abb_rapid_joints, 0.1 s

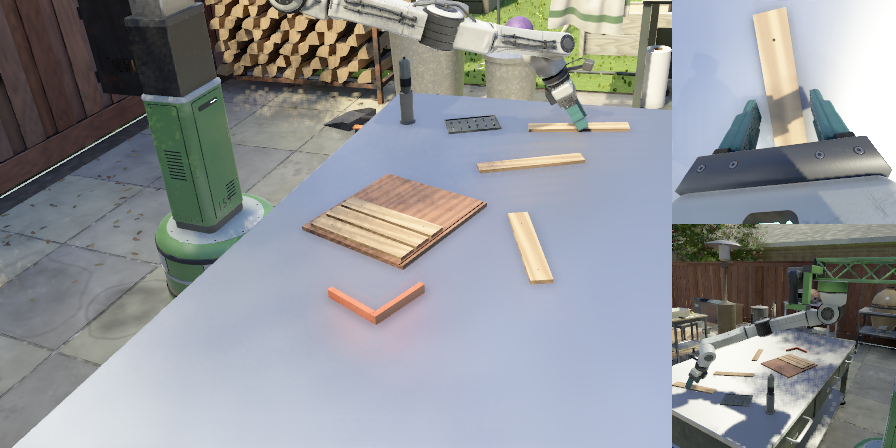R joints -6 72 -95 42 -120 51 47, 970 344 788, 49 12 -87, 23 -97 0, 62. Torso joints 419. Base. Camera 1254 -1514 1559, -44 75 -50, 89 45 -10
MoveAbsJ [-5.6,72.4,-95.5,41.7,-120.3,50.5,46.6], vmax, fine, tool0;
g_MoveTo 62.3;
Set_torso [419.2];
Set_base [0.0,0.0,0.0];

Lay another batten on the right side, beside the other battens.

MoveAbsJ [-6.0,72.0,-95.4,40.7,-120.3,50.0,46.2], vmax, fine, tool0;
